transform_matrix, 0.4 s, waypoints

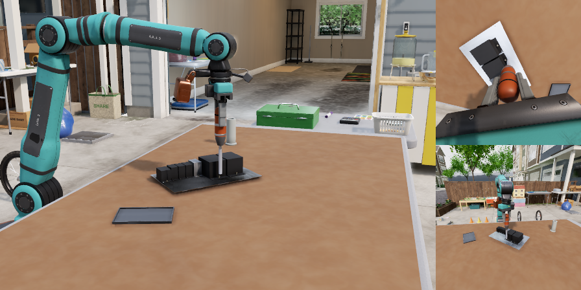R 763 -26 196, 0 0 -100, 49 -87 0, 35. Camera 1116 -1372 475, -25 94 -25, 97 26 0
matrix: 0.872 0.490 -0.001 0.763 0.490 -0.872 -0.001 -0.026 -0.001 0.001 -1.000 0.196; gripper: 0.035

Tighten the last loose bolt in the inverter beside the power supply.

matrix: 0.872 0.490 0.000 0.755 0.490 -0.872 -0.002 -0.016 -0.001 0.001 -1.000 0.189; gripper: 0.025
